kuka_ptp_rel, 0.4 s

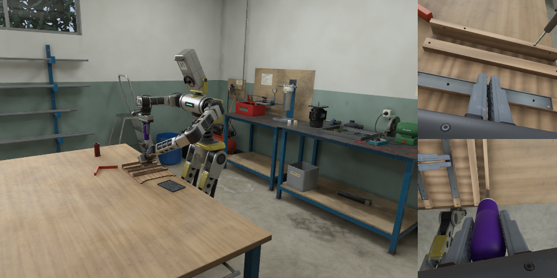R joints 84 43 -80 119 -91 97 65, 373 -140 237, 0 0 -100, 18 -98 0, 34. L joints 64 27 -100 79 -54 29 -73, 446 -39 51, 0 -79 -61, -100 -1 0, 4. Torso joints 435. Base. Camera 1187 1719 708, -57 -78 -25, -81 58 3

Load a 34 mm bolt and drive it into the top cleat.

R: PTP_REL {A1 -0.74, A2 0.06, A3 -0.48, A4 0.04, A5 -0.94, A6 -0.62, A7 -0.10}
R: GRIP(23.7)
L: GRIP(7.2)
